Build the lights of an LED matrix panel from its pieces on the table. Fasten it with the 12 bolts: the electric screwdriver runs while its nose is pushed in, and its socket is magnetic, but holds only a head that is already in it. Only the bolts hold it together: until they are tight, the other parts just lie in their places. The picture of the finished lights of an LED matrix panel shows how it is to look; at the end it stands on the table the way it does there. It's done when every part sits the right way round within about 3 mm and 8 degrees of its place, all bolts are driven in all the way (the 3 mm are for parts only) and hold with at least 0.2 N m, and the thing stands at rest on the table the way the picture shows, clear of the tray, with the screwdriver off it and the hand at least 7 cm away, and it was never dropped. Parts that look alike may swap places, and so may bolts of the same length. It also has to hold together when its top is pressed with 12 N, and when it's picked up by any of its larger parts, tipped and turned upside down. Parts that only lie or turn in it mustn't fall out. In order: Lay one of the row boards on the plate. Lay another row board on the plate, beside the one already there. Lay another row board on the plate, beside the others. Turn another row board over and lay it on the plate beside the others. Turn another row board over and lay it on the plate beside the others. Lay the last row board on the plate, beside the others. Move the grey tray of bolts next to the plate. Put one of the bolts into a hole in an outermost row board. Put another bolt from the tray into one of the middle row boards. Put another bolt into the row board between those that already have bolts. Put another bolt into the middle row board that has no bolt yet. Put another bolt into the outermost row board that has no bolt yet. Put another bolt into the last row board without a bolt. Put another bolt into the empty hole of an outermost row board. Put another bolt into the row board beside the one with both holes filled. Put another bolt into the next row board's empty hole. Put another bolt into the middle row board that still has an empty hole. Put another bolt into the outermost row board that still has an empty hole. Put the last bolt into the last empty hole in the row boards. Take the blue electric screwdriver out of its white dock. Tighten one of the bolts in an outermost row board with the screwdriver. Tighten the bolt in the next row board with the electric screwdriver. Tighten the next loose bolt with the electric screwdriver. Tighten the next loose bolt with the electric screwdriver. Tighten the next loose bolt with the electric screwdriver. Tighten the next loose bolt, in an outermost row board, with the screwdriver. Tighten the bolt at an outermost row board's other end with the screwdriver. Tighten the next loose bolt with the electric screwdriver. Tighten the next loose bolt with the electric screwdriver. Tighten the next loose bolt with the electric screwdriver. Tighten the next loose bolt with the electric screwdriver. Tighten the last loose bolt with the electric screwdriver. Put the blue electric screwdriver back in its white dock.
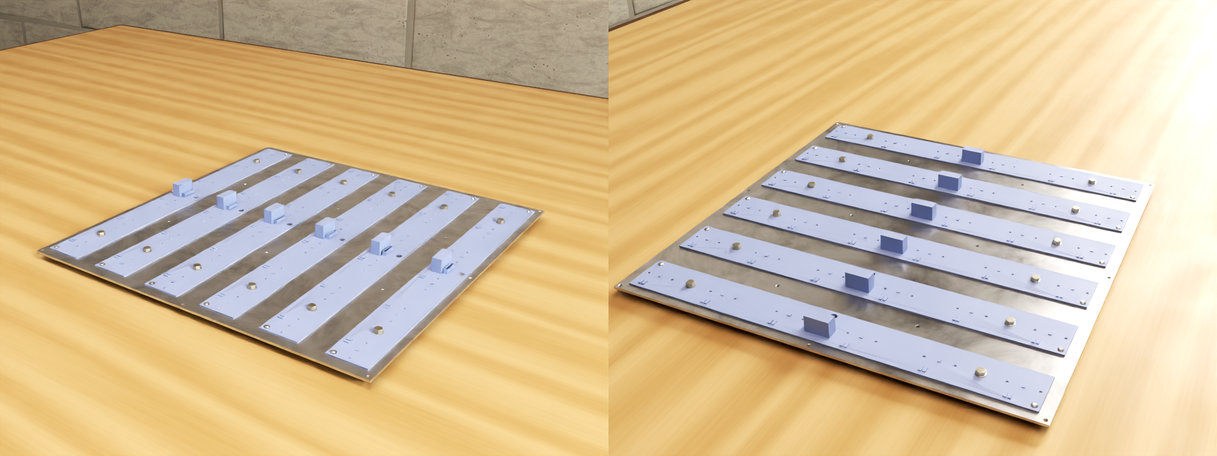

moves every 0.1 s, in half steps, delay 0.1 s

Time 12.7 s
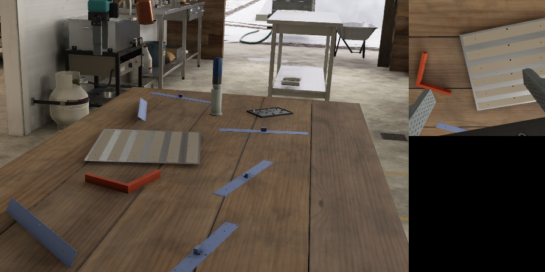C517 R434557609499600500496500600110

R497498501
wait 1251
R498496499
R500494500
R507496498500502500497
R521504495500504500500
R543520488500508500494
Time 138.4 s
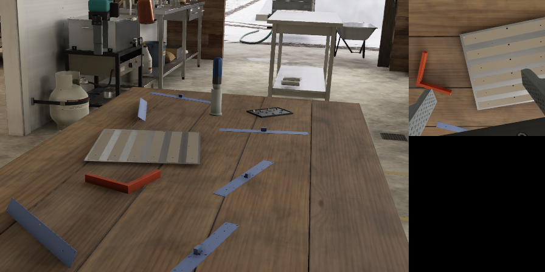C517 R435556608499600500496499600107

R566538478500512500500
R586554470500514500493
R597564468500516500500
R604568466500518500494
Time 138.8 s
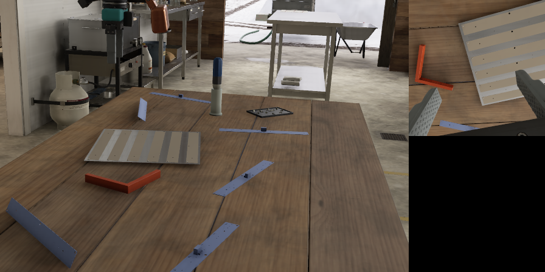C517 R445563605499600501503499600094

R606568467501518498500
R609568466499518497493
R610570468499518497500
R611570471498518499494
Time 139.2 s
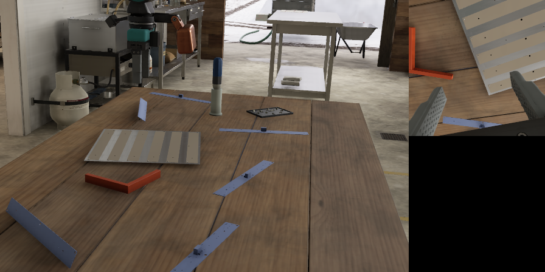C517 R461573600499600501512499599081

R612570473500518500500
R612568473500518500493
R611566471501518498500
R614564470499518497494
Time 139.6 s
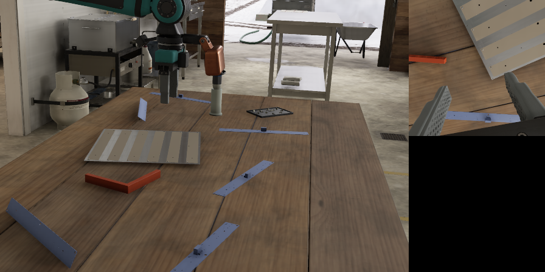C517 R482586595498600501523499597068

R617566467499518497500
R618566465498518499493
R614568463500518500500
R609566466500518500494
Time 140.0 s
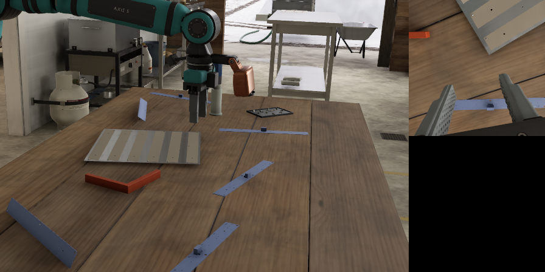C517 R501597589499600501533500594055

R605564469501518498500
R604562473499518497494
R602564474499518497500
R590566476498516499497
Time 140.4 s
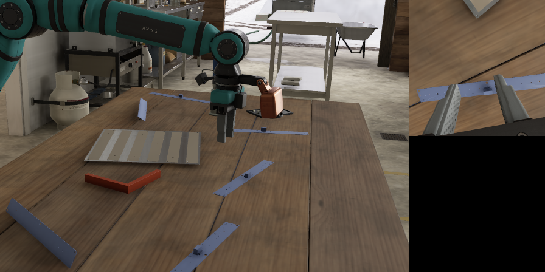C517 R518607584499600501542499591043

R573570482500512500500
R551566489500508500500
R530550494
R513532499
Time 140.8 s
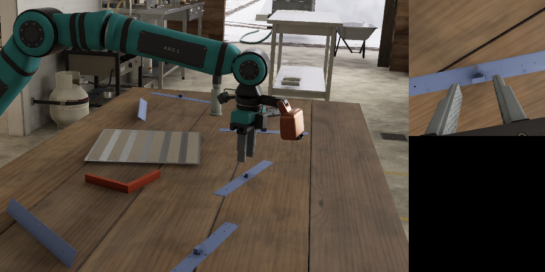C517 R530619581499600501548500587040

hold
hold
hold
hold
R497498501
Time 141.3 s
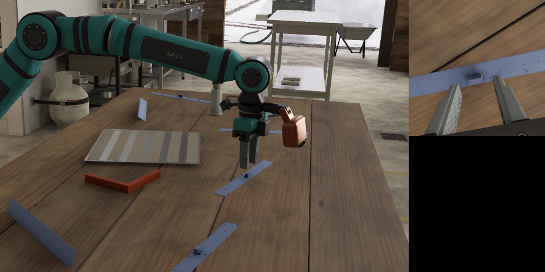C517 R531622581499600501549500587040

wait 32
R500498500
R500502500500502500503
R499508497
R499514497500502500488
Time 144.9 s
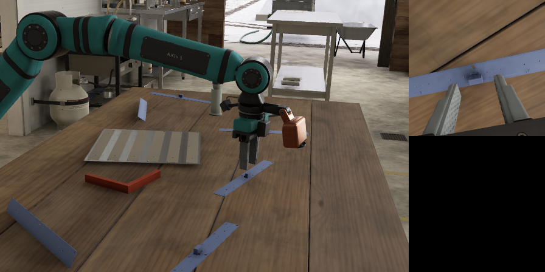C517 R531622581499600501549500587043

R499522497
R499526497501500498497
R498524499
R497516501
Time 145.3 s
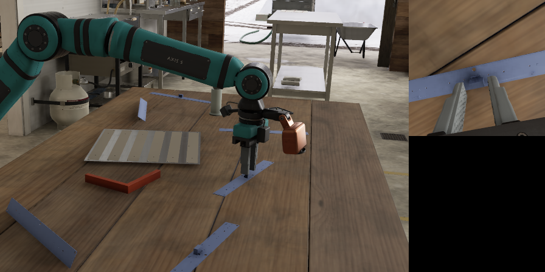C517 R531626580499600501550499587028

R499508502498500499500
hold
hold
R497498501500500500472
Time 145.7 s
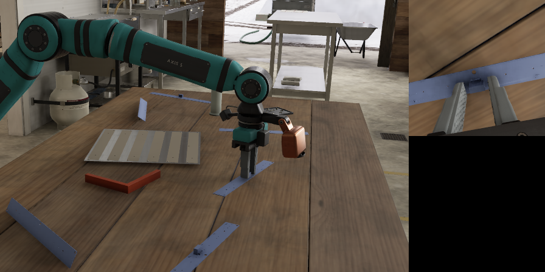C517 R531628580500600501550500587028

hold
hold
hold
hold
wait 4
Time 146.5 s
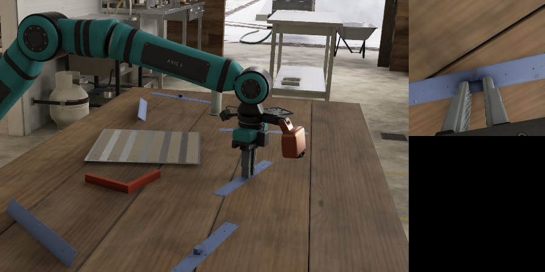C517 R531628580499600501550500587017

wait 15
R499494502
R499484502
R499468504
R498444506
R494432511500498500500
R487442523500494500500
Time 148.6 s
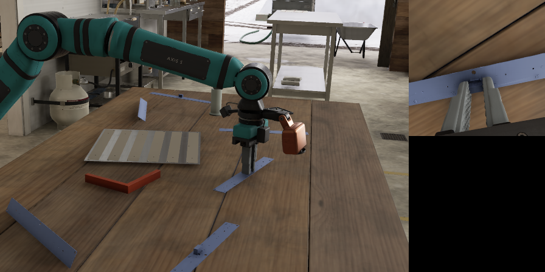C517 R531626580499600501550499587017

R474462542500488500500
R458482568500482500500
R441490589500476500500
R431494605500472500500
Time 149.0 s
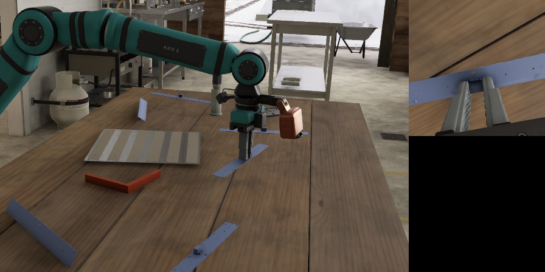C517 R529618584499600501546499589017

R428494612500470500500
R426496613500470500500
R428496614500470500500
R426494613500468500500
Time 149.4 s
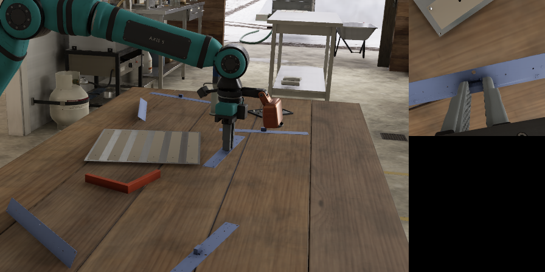C517 R517617603499600500530500595017

R426492613502468501500
R424494613502468501500
R429500606502472501500
R441512591500476500500
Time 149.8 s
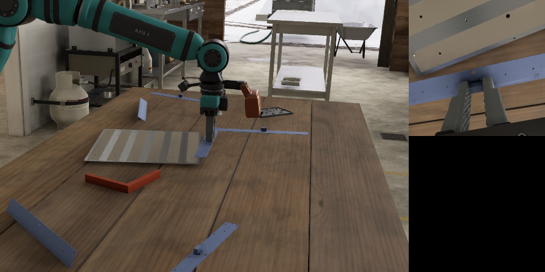C517 R505617621499600500512500599017

R455524571500482500500
R471534545500488500500
R482538525
R490530509
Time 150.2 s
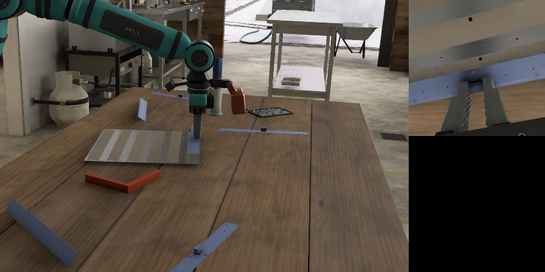C517 R497620633499600500501500600017

R495520502
R497508501
hold
hold
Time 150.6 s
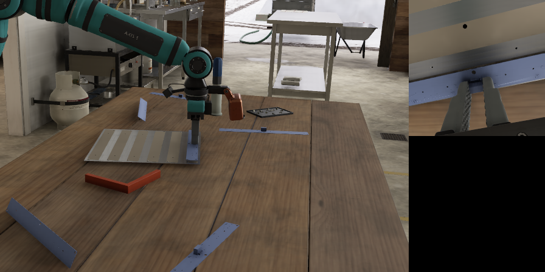C517 R496625635499600500499500600017

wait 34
R497498501
R497500501
R497502503502500501500
R497504503
R497504503
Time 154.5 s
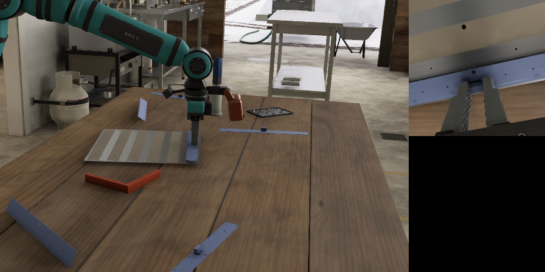C517 R496625635499600500500500600017

R497504503
hold
R499504502
R499504502
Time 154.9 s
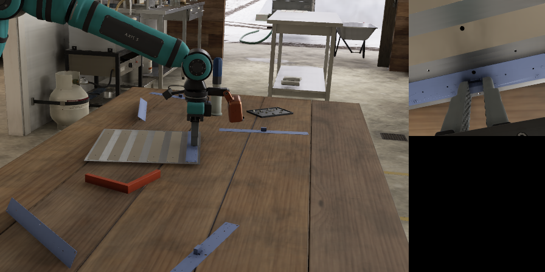C517 R496626635499600501499499600017

R499506502
R497508501
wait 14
R500508500
hold
hold
hold
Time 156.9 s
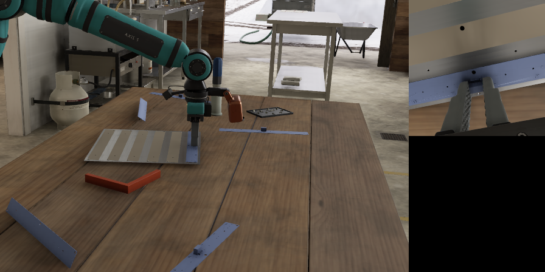C517 R496626635499600501499499600017

hold
R499506502
hold
hold
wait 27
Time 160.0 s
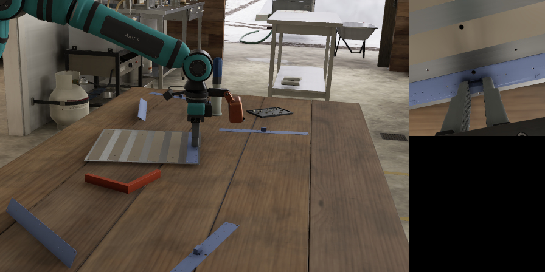C517 R496627635499600501500499600017

hold
R499504502
hold
R499504502500500500515
R499502502500500500508
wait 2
